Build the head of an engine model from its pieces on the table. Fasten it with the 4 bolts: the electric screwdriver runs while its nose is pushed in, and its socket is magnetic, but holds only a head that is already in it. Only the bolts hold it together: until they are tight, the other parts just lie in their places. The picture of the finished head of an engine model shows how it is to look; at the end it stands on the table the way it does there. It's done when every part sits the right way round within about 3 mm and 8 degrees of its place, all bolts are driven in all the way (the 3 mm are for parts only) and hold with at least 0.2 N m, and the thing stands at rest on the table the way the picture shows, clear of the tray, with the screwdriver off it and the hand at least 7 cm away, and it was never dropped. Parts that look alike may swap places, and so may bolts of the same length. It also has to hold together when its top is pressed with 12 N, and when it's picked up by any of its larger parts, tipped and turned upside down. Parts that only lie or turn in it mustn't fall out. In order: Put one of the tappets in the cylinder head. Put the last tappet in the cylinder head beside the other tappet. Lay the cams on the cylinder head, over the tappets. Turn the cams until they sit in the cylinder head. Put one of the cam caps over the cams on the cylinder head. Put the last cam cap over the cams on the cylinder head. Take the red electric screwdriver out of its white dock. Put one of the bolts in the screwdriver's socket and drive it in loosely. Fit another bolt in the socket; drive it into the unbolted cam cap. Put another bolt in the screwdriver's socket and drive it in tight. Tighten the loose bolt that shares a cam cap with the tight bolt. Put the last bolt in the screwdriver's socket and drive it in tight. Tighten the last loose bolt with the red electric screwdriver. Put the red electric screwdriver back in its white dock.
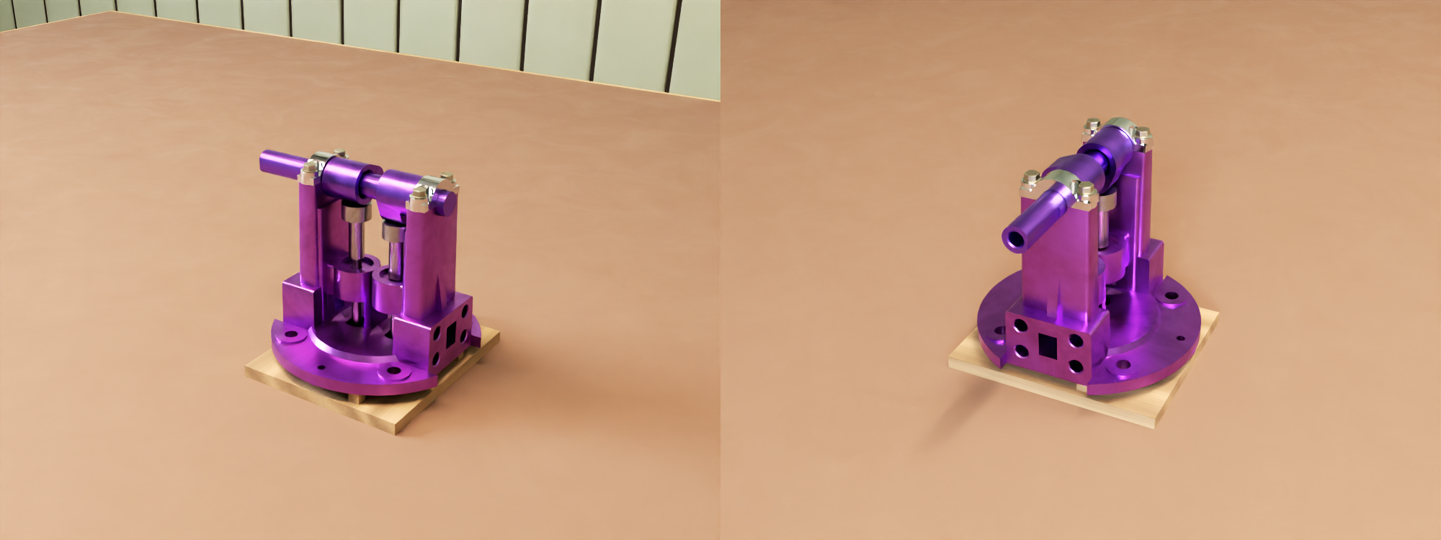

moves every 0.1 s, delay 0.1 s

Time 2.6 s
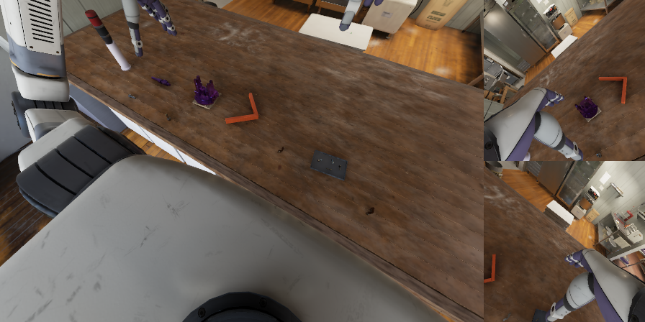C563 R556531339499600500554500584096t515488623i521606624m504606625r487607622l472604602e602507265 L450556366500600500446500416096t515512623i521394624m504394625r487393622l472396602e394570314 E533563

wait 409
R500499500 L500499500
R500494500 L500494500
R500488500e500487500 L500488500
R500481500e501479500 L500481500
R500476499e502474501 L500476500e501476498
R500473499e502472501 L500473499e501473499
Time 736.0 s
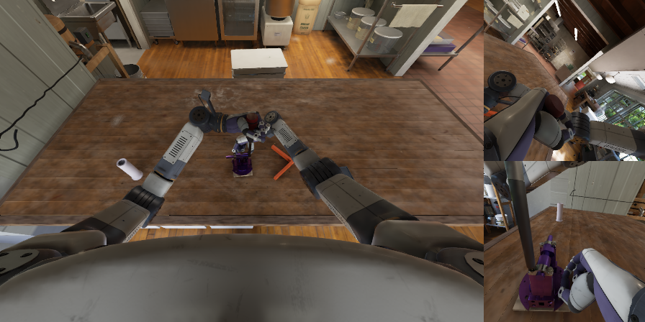C558 R504657351478584450403486518000t517541606i519550607m507545563r490543556l478542551e563604299 L525591329566500425425501434000t516477623i520469617m507458577r490461576l478464573e432617283 E500558

L500501499
L500502500
L500499500
hold
Li502510493
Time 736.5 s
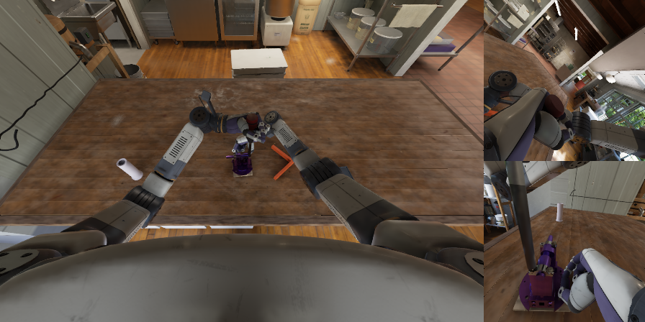C558 R504657351478584450403486518000t517541606i519550607m507545563r490543556l478542551e563604299 L525591329566501425425501434000t516477623i520469617m507458577r490461576l478464573e432617283 E500558

hold
hold
hold
hold
L500500500
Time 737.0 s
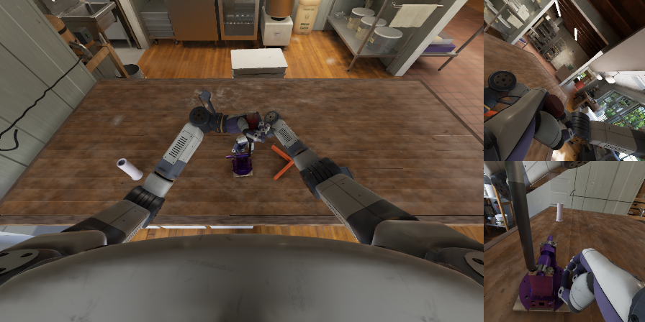C558 R504657351478584450403486518000t517541606i519550607m507545563r490543556l478542551e563604299 L525591329566500425425501434000t516476623i520468617m507458577r490461576l478464573e432617283 E500558

hold
hold
hold
hold
hold
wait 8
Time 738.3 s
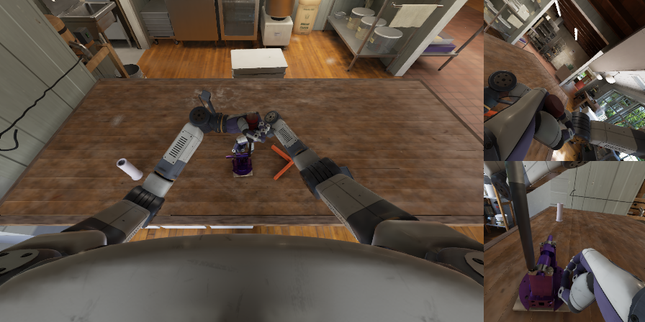C558 R504657351478584450403486518000t517541606i519550607m507545563r490543556l478542551e563604299 L525591329566500425425501434000t516476623i520468617m507458577r490461576l478464573e432617283 E500558

hold
hold
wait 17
L500500500
L500503500
L500506500
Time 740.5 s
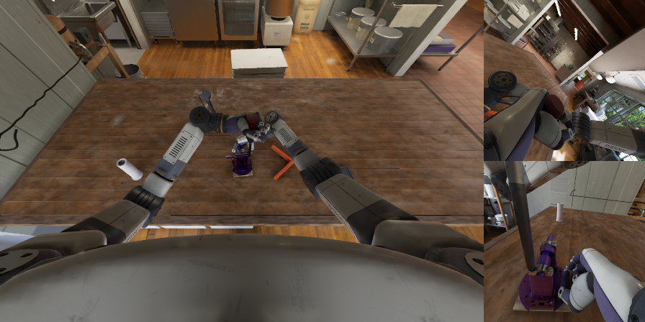C558 R504657351478584450403486518000t517541606i519550607m507545563r490543556l478542551e563604299 L525591329566500425425501434000t516476623i520468617m507458577r490461576l478464573e432617283 E500558

L500507500
L500507500
L500506501
hold
L500506501
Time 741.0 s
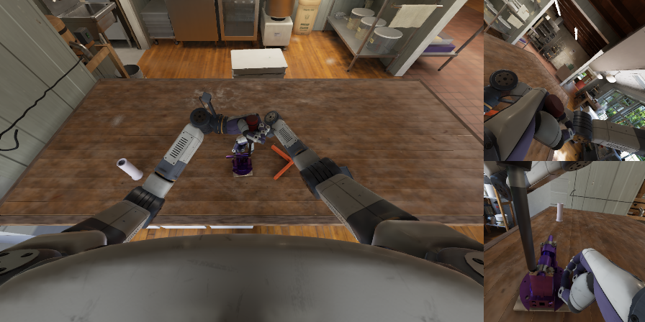C558 R504657351478584450403486518000t517541606i519550607m507545563r490543556l478542551e563604299 L525593329566501425425501434000t516476623i520468617m507458577r490461576l478464573e432617283 E500558

hold
hold
L499506502
hold
hold
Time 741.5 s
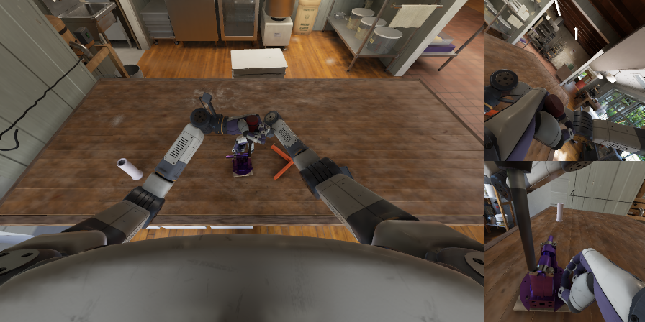C558 R504657351478584450403486518000t517541606i519550607m507545563r490543556l478542551e563604299 L525593329566502425425501434000t516477623i520468617m507458577r490461576l478464573e432617283 E500558

hold
L499507502
hold
hold
hold
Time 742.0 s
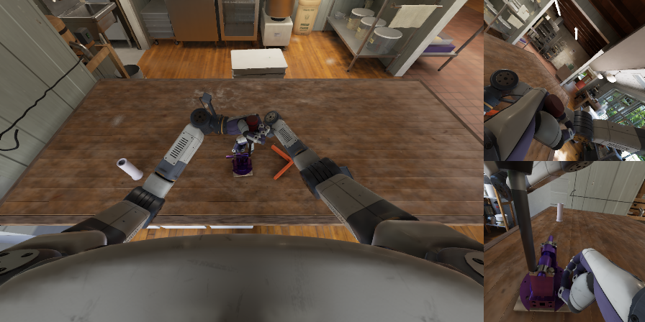C558 R504657351478584450403486518000t517541606i519550607m507545563r490543556l478542551e563604300 L525593329566502425425501434000t516477623i520468617m507458577r490461576l478464573e432617283 E500558

hold
hold
hold
hold
hold
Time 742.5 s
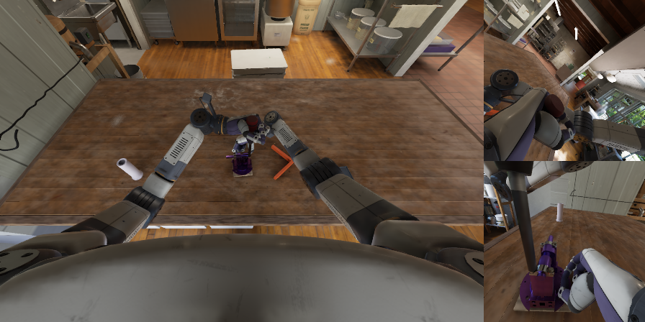C558 R504657351478584450403486518000t517541606i519550607m507545563r490543556l478542551e563604299 L525593329566502425425501434000t516477623i520468617m507458577r490461576l478464573e432617283 E500558

hold
hold
L500506501
hold
L499507502
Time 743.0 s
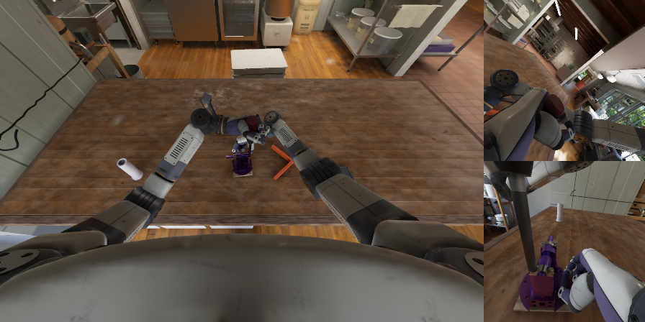C558 R504657351478584450403486518000t517541606i519550607m507545563r490543556l478542551e563604299 L525593329566502425425501434000t516477623i520468617m507458577r490461576l478464573e432617283 E500558

L499506502
L499506501499501500500
hold
L499507502
hold
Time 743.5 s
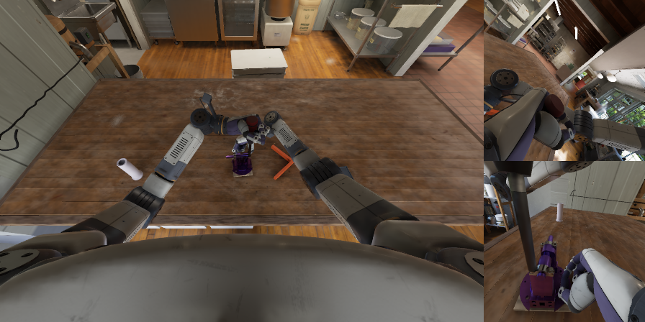C558 R504657351478584450403486518000t517541606i519550607m507545563r490543556l478542551e563604299 L525593329566502425425501434000t516477623i520468617m507458577r490461576l478464574e432617283 E500558

hold
L499506502
hold
hold
L499507502
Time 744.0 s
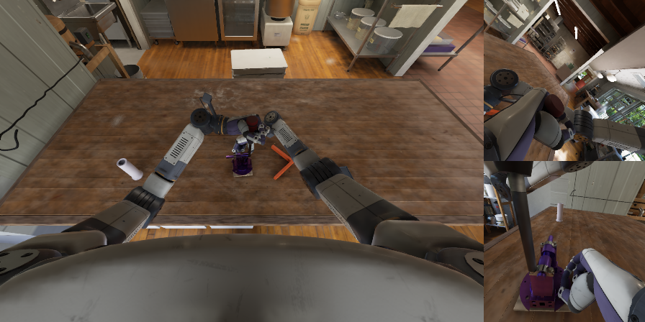C558 R504657351478584450403486518000t517541606i519550607m507545563r490543556l478542551e563604299 L525593329566502425425501434000t516477623i520468617m507458577r490461576l478464574e432617283 E500558

hold
hold
hold
hold
L499506502
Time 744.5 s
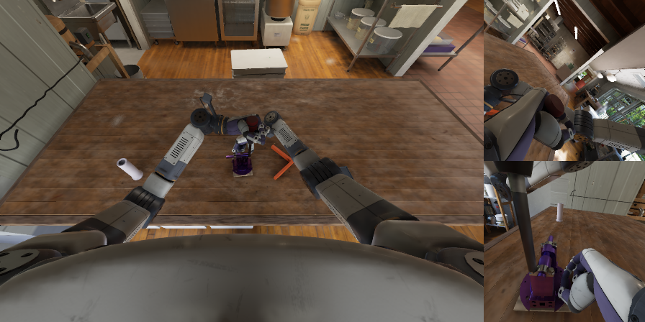C558 R504657351478584450403486518000t517541606i519550607m507545563r490543556l478542551e563604300 L525594329566502425425501434000t516477623i520468617m507458577r490461576l478464574e432617283 E500558

hold
hold
Le524513488
R500501501
R501503501
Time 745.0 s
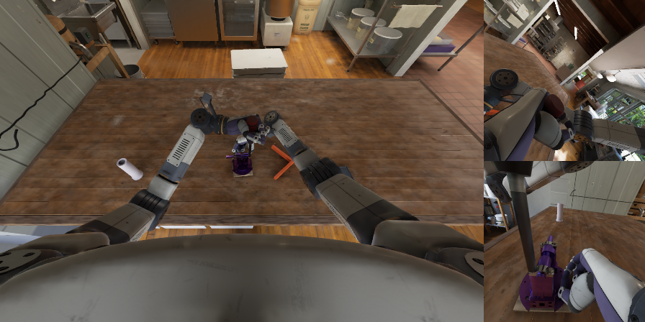C558 R504656351478584450403486518000t517541606i519550607m507545563r490543556l478542551e564604299 L525593329566502425425502434000t516477623i520468617m507458577r490461576l478464573e436619281 E500558

R500501501 L500500501500500500500
hold
hold
hold
hold
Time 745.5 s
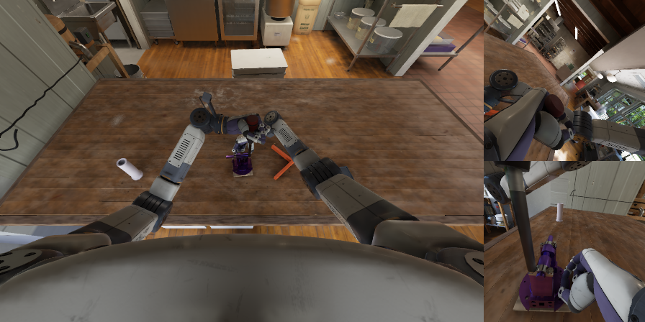C558 R504656351478584450403486518000t517541606i519550607m507545563r490543556l478542551e563604299 L525593328566502425425501434000t516477623i520468617m507458577r490461576l478464574e438620280 E500558

hold
L500502501
R500501500 L500500501e495497503
R500502500 L500498501e491496505
L499495501e491495506
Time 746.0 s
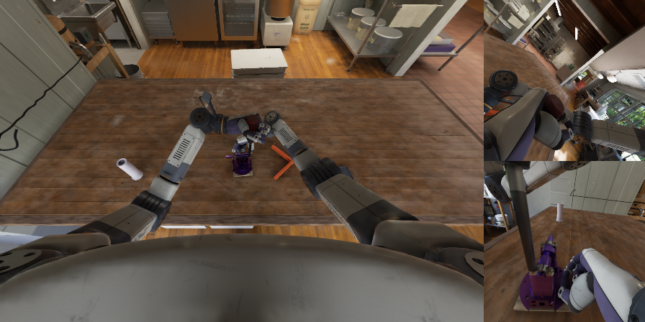C558 R504657351478584450403486518000t517541606i519550607m507545563r490543556l478542551e563604299 L525592328566502425425501434000t516477623i520469617m507458577r490461576l478464574e437619281 E500558

L499491501
L500486500
R500498499 L501484498
R500496499 L501487499e496495506
R500495500 L500492500
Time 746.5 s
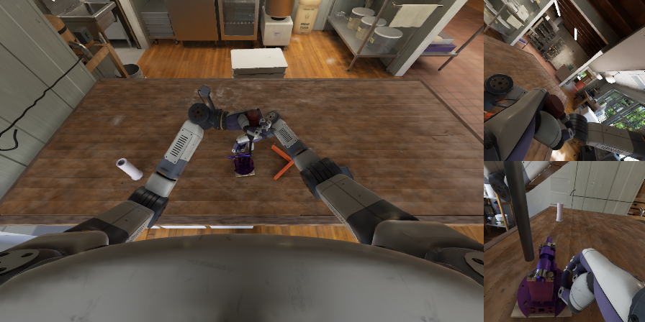C558 R504656351478584450403486518000t517541606i519550607m507545563r490543556l478542551e563604299 L525587328566501425425501434000t516477623i520469617m507458577r490461576l478464573e435617283 E500558

R500497500 L499496501
hold
L500499499
hold
hold
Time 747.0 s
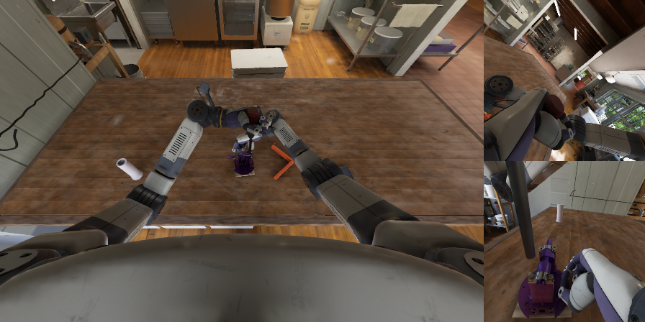C558 R504655351478584450403486518000t517541606i519550607m507545563r490543556l478542551e564605299 L525585328566501425425501434000t516477623i520469617m507458577r490461576l478464573e434616284 E500558

hold
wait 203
R500498501 L500496500
R501496503 L501491501i502509494
R503491507 L505481502
R506487510 L509470503e497484519
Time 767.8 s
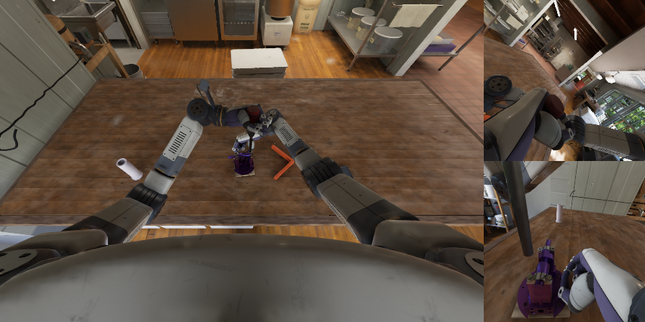C558 R505654352478584449403486518000t517541606i519550607m507545563r490543556l478542551e564604299 L525583329566501425425501434000t516477623i520468617m507458577r490461576l478464573e434616285 E500558

R512483510501502499500t502508495i502492494m500500501 L514462505i502510493e497478526
R519483506501504497500t501501498i500500498m500501504r500499502l500498502 L518458507e498472530
R529485501502507494500t500494500i499508500m499499508r500499505l500499504 L523457507e504471531
R540487497503510492500t500492501i498511501m499499509r500498508l501498507 L525458508
R547489492503511492500l501499506 L527460508500500501500
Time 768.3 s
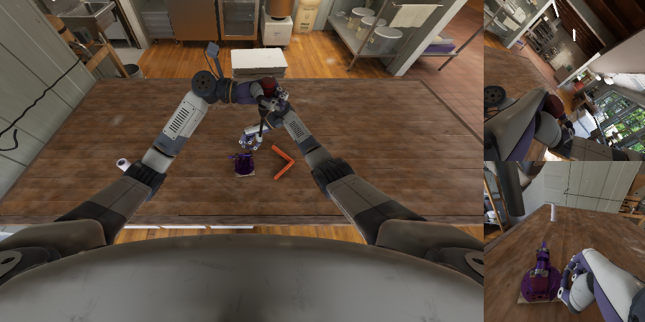C558 R513647355480586452403490524000t517540605i519553607m507545567r490542558l478540553e572604298 L533564332566501425425501434000t516477623i520468617m507458577r490461576l478464573e435604298 E500558

R548491489503512492500m500499503r500499504 L530463509
R549495488504513492500i500501500m500500502r500500502l500500502 L531471510
R549497487504513492500 L531481510500499500500
R549498486504512492500r500499501 L524491509
R549499486504512492500 L514499505
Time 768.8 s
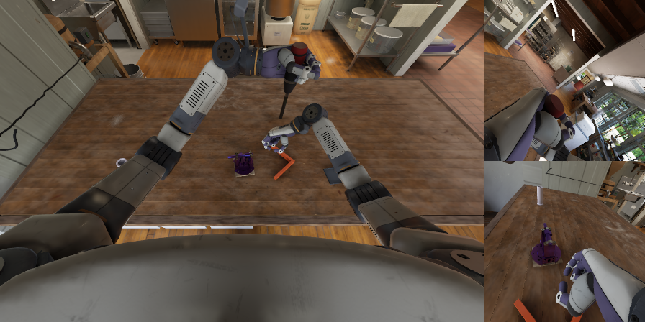C558 R541643350484592464412503548004t517533606i518561608m506543574r490541565l479539560e595610283 L550547337566501425425501434000t516477623i520468617m507458577r490461576l478464573e448592309 E500558

R549501486504513493500 L506503502
R549502485504513493500
R548502484504513494500
R548502484504513494500
R548504485505513494500
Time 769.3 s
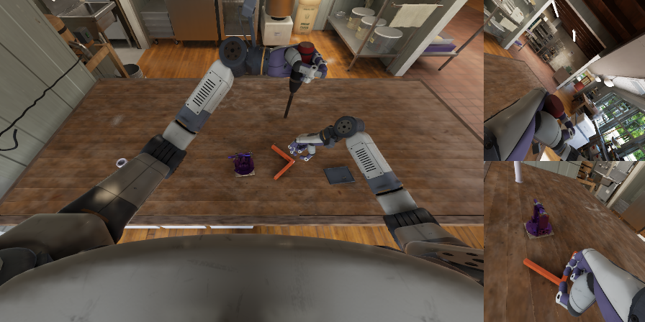C558 R568644342489596475427509568004t517533606i518561608m506544574r490540566l479539560e614608264 L553548338566501425425501434000t516477623i520468617m507458577r490461576l478464573e452591309 E500558

R549506486505514494500
R549507486505514494500
R548508485505513495500
R547509484505513495500
R547511485506514495500
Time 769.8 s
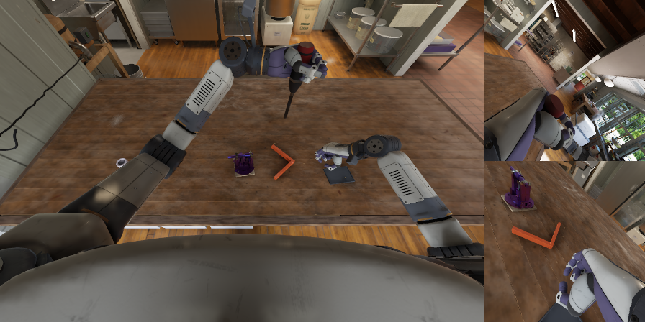C558 R592647335493599486445508583004t517533606i518561608m506544574r490540566l479539560e626602243 L553548338566501425425501434000t516477623i520468617m507458577r490461576l478464573e452591309 E500558

R546514485506514496500e503495464
R545517485506514496500
R538519488505512497500
R530520491504510497500
R518516495503506498500
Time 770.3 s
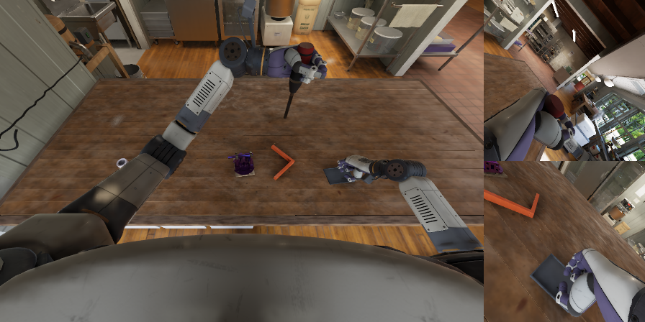C558 R618656328498600498470501595004t517533606i518561608m506544574r490540566l479539560e628600226 L553548338566501425425501434000t516477623i520468617m507458577r490461576l478464573e451591309 E500558

R508511498
R502506499
hold
hold
hold
R500500500
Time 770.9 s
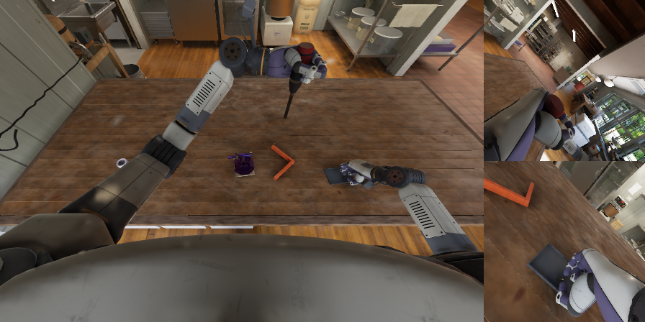C558 R621660327499600500474500596004t517533606i518561608m506544574r490540566l479539560e626601223 L553548338566501425425501434000t516477623i520468617m507458577r490461576l478464573e452591309 E500558

hold
R500500500500501500500
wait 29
R499503500
R499505500
R500506500
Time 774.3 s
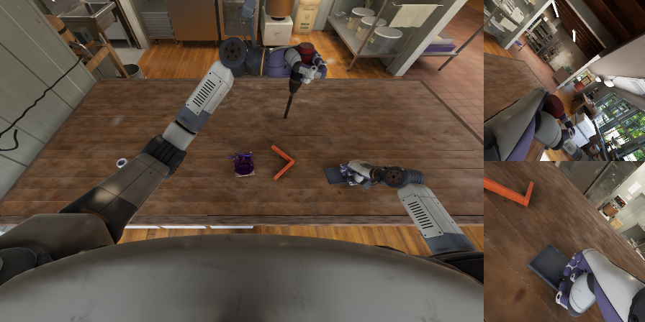C558 R621661327499600500474500597004t517533606i518561608m506544574r490540566l479539560e626602223 L553548338566501425425501434000t516477623i520468617m507458577r490461576l478464573e452591309 E500558

R500505500
hold
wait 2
Rt501499501
R499502502
R499501504
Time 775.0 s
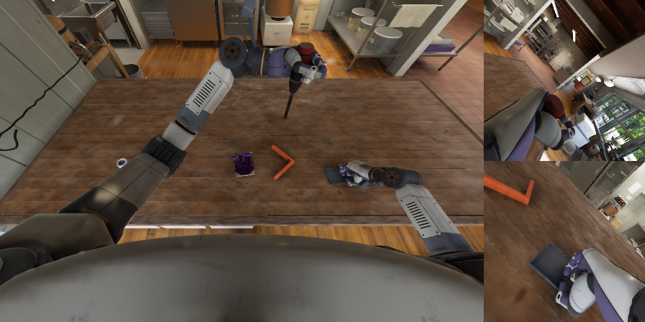C558 R621662327499600500474500597004t517533606i518561608m506544574r490540566l479539560e626602223 L553548338566501425425501434000t516477623i520468617m507458577r490461576l478464573e452591309 E500558

R500501505t501499502
R501501505
R501501505t500499501
R500500505
R499500505
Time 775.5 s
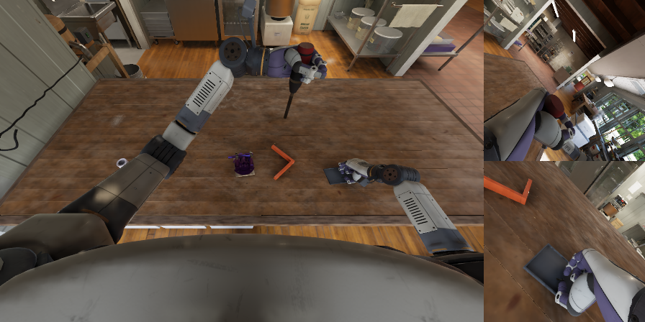C558 R621663330499600500474500597005t518532607i518561608m506544574r490540566l479539560e625603226 L553548338566501425425501434000t516477623i520468617m507458577r490461576l478464573e452591309 E500558

R498501505t499500500
R498501505
R497501504
R496501504
R495501504t500501500
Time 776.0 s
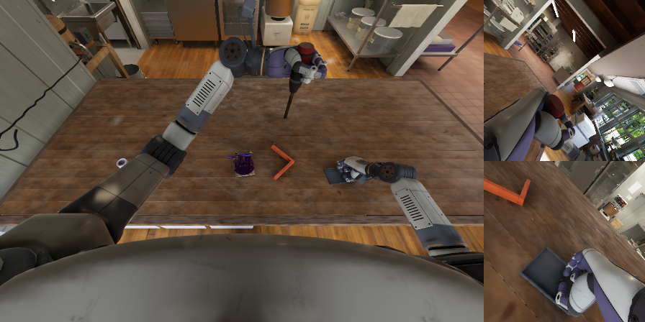C558 R620663332499600500474500597004t517532607i518560607m506544574r490540566l479539560e625604229 L553548338566501425425501434000t516477623i520469617m507458577r490461576l478464573e452591309 E500558

R495501503
R495501502i499502501
Rt500500499
hold
Ri499502501
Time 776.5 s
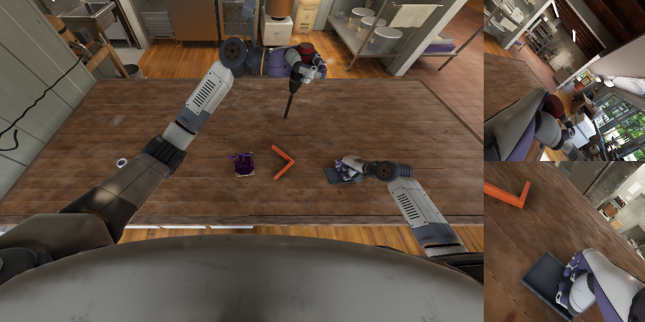C558 R618663334499600500474500597004t517533607i518560607m506544574r490540566l479539560e624605230 L553548338566501425425501434000t516477623i520469617m507458577r490461576l478464573e452591309 E500558

hold
Re512486502
hold
hold
hold
